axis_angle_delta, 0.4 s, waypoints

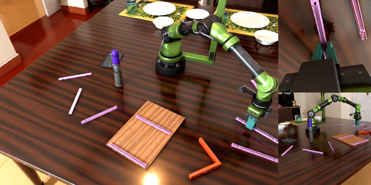R 315 458 42, 0 1 -100, 92 -39 0, 13. Camera 1064 321 819, -66 -33 -68, -41 91 -4

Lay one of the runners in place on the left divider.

position: 1.9 -15.4 1.5; rotation: -0.04 0.07 1.00 4.3; gripper: 0.9
